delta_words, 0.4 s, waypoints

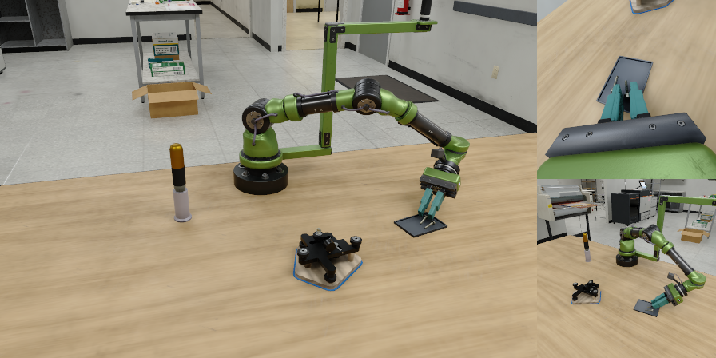R 422 620 1047, -50 57 -65, -79 0 61, 17. Camera 1404, 0 45 89, 100 0 0

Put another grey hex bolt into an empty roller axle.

R down 3 cw 1
